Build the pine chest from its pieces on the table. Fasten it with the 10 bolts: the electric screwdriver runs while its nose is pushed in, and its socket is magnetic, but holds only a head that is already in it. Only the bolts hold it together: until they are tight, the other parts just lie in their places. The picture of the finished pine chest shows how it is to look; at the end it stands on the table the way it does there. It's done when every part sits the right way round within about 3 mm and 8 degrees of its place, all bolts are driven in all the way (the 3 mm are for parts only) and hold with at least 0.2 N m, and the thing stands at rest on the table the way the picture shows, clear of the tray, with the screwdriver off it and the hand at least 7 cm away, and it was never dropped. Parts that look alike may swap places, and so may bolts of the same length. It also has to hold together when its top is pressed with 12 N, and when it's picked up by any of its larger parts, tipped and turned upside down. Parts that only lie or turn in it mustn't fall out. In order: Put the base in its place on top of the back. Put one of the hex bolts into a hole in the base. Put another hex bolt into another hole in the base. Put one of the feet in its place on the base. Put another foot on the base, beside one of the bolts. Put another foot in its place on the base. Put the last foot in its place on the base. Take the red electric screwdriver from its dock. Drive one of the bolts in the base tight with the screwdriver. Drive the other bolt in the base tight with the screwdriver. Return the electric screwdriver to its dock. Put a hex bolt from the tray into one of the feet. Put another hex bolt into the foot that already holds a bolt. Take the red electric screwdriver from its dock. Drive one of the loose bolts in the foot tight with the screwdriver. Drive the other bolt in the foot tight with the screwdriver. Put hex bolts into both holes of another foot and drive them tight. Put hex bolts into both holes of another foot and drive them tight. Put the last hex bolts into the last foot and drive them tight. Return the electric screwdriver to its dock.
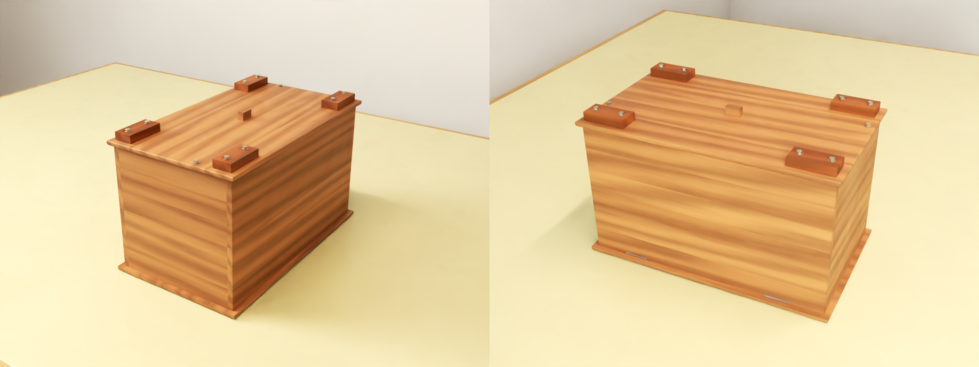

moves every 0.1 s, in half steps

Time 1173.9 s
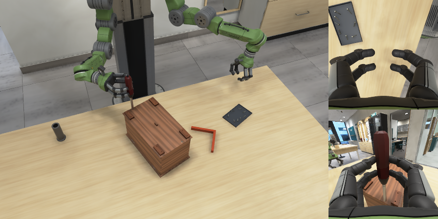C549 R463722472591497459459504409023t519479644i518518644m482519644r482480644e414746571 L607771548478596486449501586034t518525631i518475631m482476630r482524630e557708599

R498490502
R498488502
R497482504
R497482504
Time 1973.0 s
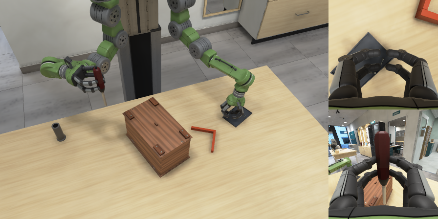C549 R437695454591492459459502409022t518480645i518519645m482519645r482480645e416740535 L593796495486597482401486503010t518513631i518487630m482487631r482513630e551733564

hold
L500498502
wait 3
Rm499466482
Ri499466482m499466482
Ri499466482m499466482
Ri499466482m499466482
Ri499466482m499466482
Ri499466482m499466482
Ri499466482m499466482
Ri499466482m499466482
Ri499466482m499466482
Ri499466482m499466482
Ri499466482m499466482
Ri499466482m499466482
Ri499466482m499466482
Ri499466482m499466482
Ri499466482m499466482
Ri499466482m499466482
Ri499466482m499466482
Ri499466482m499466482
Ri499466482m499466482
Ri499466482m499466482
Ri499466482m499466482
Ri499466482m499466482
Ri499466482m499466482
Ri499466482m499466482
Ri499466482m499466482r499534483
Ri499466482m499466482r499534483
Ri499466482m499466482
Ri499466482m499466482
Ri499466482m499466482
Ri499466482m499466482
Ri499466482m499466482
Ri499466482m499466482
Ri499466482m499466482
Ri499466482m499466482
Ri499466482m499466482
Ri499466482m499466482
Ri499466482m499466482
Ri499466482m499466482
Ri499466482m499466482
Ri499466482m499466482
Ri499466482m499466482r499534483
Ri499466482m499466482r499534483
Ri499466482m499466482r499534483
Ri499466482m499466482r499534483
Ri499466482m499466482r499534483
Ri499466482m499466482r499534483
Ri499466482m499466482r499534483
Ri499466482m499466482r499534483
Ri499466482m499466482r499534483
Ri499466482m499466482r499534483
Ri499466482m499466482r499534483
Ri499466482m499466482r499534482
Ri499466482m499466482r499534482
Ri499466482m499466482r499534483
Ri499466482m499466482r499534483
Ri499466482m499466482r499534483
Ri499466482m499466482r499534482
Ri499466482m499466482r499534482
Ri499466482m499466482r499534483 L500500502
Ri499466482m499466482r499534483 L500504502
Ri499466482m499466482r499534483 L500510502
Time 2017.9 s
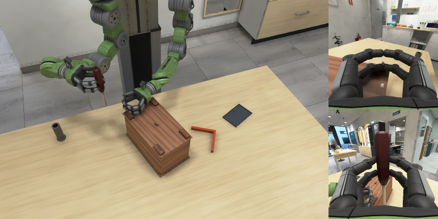C549 R437695454591492459459502409022t518480645i518519645m482519645r482480645e416739536 L459748464437505422422498563000t518507630i518494629m482493630r482506630e520755586

hold
hold
hold
hold
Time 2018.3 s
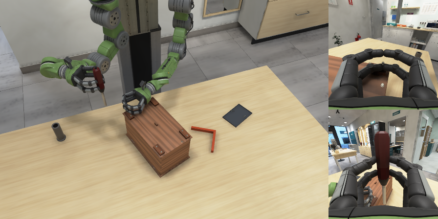C549 R437695454591492459459502409022t518480645i518519645m482519645r482480645e416739536 L459748464437505422422498563000t518507630i518494629m482493630r482506630e520755586

hold
hold
hold
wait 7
L501500504
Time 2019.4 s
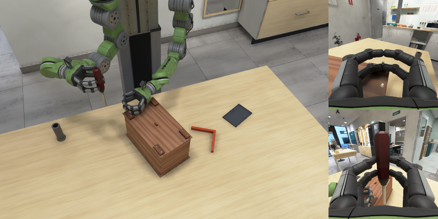C549 R437695454591492459459502409022t518480645i518519645m482519645r482480645e416739536 L459748464437505422422498563000t518507630i518494629m482493630r482506630e520755586

hold
L502500502
hold
Lt500500499i500501500m500500499r500500499
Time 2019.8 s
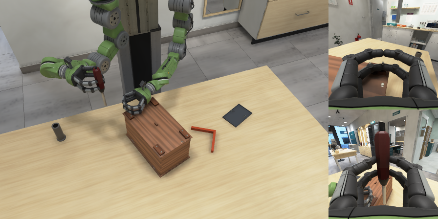C549 R437695454591492459459502409022t518480645i518519645m482519645r482480645e416739536 L459749464437505422422498563000t518507630i518494629m482493630r482506630e520755586

Lt500504500i500496500m500496500r500504500
Lt500507501i500493501m500493501r500507501
Li500493501r500507501
Lm500496501
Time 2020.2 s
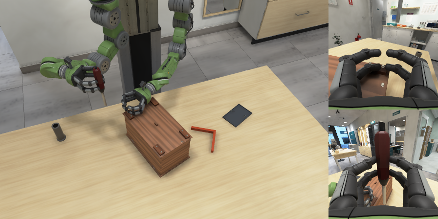C549 R437695454591492459459502409022t518480645i518519645m482519645r482480645e416739536 L459749464437505422422498563010t518513631i518487630m482487630r482513630e520755586

hold
hold
hold
Rt500523490i500467482m500466482r500534482 L501496504
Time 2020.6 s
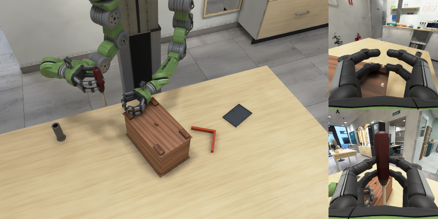C549 R437695454591492459459502409019t518481645i518517645m482517645r482482645e416739536 L459749464437505422422498563012t518514631i518486630m482486631r482514630e520755586

L501492504
L502492502
hold
hold
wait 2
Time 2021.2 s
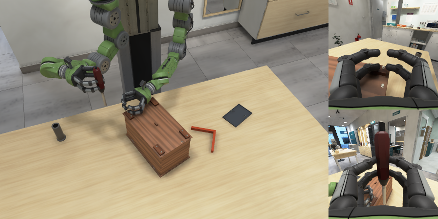C549 R437695454591492459459502409019t518482645i518517645m482517645r482482645e416739536 L459748464437505422422498563012t518514631i518486630m482486631r482514630e520755586

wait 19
Rt500523489i499467482r499534482
Ri499467482r499534482
Ri499467482r499534482
Ri499467482r499534482
Ri499467482r499534482
Ri499467482r499534482
Ri499467482r499534482
Ri499467482r499534482
Ri499467482r499534482
Ri499467482r499534482
Ri499467482r499534482
Ri499467482r499534482
Ri499467482m499466482r499534482
Ri499467482m499466482r499534482
Ri499467482m499466482r499534482
Ri499467482m499467482r499534482
Ri499467482m499467482r499534482
Ri499467482m499466482r499534482
Ri499467482m499466482r499534482
Ri499467482m499467482r499534482
Ri499467482m499467482r499534482
Ri499467482m499467482r499534482
Ri499467482m499466482r499534482
Ri499467482m499466482r499534482
Ri499467482m499467482r499534482
Ri499467482m499467482r499534482
Ri499467482m499467482r499534482
Ri499467482m499467482r499534482
Ri499467482m499467482r499534482
Ri499467482m499467482r499534482
Ri499467482m499467482r499534482
Ri499467482m499467482r499534482
Ri499467482m499467482r499534482
Ri499467482m499467482r499534482
Ri499467482m499467482r499534482
Ri499467483m499467483r499534483
Ri499467483m499467483r499534483
Ri499467482m499467482r499534482
Ri499467482m499467482r499534482
Ri499467482m499467482r499534482
Ri499467482m499467482r499534482
Ri499467483m499467483r499534482
Ri499467483m499467483r499534482
Ri499467483m499467483r499534482
Ri499467482m499467482r499534482
Ri499467482m499467482r499534482
Ri499467483m499467483r499534482
Ri499467483m499467483r499534482
Ri499467483m499467483r499534482
Ri499467483m499467483r499534482
Ri499467483m499467483r499534482
Ri499467483m499467483r499534482
Ri499467483m499467483r499534482
Ri499467483m499467483r499534482
Ri499467483m499467483r499534482
Ri499467483m499467483r499534482
Ri499467483m499467483r499534482
Ri499467483m499467483r499534482
Ri499467483m499467483r499534482
Ri499467483m499467483r499534482
Ri499467483m499467483r499534482
Ri499467483m499467483r499534482
Ri499467483m499467483r499534482
Ri499467483m499467483r499534482
Ri499467483m499467483r499534482
Ri499467483m499467483r499534482
Ri499467483m499467483r499534482
Ri499467483m499467483r499534482
Ri499467483m499467483r499534482
Ri499467483m499467483r499534482
Ri499467483m499467483r499534482
Ri499467483m499467483r499534482
Ri499467483m499467483r499534482
Ri499467483m499467483r499534482
Ri499467483m499467483r499534482
Ri499467483m499467483r499534482
Ri499467483m499467483r499534482
Ri499467483m499467483r499534482
Ri499467483m499467483r499534482
Ri499467483m499467483r499534482
Ri499467483m499467483r499534482
Ri499467483m499467483r499534482
Ri499467483m499467483r499534482
Ri499467483m499467483r499534482
Ri499467483m499467483r499534482
Ri499467483m499467483r499534482
Ri499467483m499467483r499534482
Ri499467483m499467483r499534482
Ri499467483m499467483r499534482
Ri499467483m499467483r499534482
Ri499467483m499467483r499534482
Ri499467483m499467483r499534482
Ri499467483m499467483r499534482
Ri499467483m499467483r499534482
Ri499467483m499467483r499534482
Ri499467483m499467483r499534482
Ri499467483m499467483r499534482
Ri499467483m499467483r499534482
Ri499467483m499467483r499534482
Ri499467483m499467483r499534482
Ri499467483m499467483r499534482
Ri499467483m499467483r499534482
Ri499467483m499467483r499534482
Ri499467483m499467483r499534482
Ri499467483m499467483r499534482
Ri499467483m499467483r499534482
Ri499467483m499467483r499534482
Ri499467483m499467483r499534482
Ri499467483m499467483r499534482
Ri499467483m499467483r499534481
Ri499467483m499467483r499534481
Ri499467483m499467483r499534482
Ri499467483m499467483r499534482
Ri499467483m499467483r499534482
Ri499467483m499467483r499534481
Ri499467483m499467483r499534481
Ri499467483m499467483r499534481
Ri498467483m498467483r499534482
Ri498467483m498467483r499534482
Ri498467483m498467483r499534481
Ri498467483m498467483r499534481
Rt501524488i498467483m498467483r499534481
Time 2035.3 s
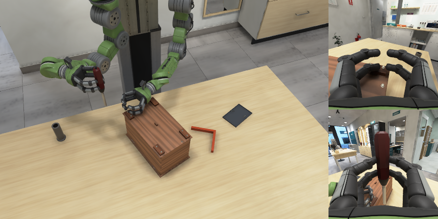C549 R437695454591492459459502409019t518482645i518517645m482517645r482482645e416739536 L459748464437505422422498563012t518514631i518486630m482486631r482514630e520755586

Ri498467483m498467483r498534481
Ri498467483m498467483r498534482
Rt500523489i498467483m498467483r499534482
Ri499466483m498467483r499534482
Ri499466483m499467483r499534482
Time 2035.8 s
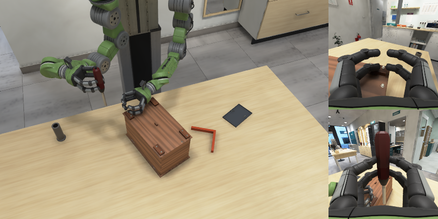C549 R437695454591492459459502409019t519482645i518517645m482517645r482482645e416739536 L459748464437505422422498563012t518514631i518486630m482486631r482514630e520755586

Ri499466483m499467483r499534482
Ri499466482m499467483r499534482
Ri499466482m499466483r499534482
Ri499466482m499466483r499534482
